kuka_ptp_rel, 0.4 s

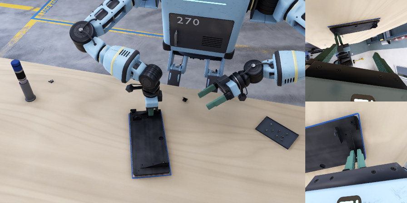R joints 87 37 -95 112 -112 81 -32, 386 -144 37, -5 -1 -100, -94 -32 5, 8. L joints 96 56 -114 135 -14 -28 54, 389 71 163, 49 -76 -43, 85 31 42, 110. Torso joints 453. Base. Camera 1185 43 959, -67 -15 -72, -23 97 1

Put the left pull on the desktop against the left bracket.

R: PTP_REL {A1 1.91, A2 0.50, A3 1.46, A4 2.12, A5 2.27, A6 2.27, A7 0.75}
R: GRIP(9.2)
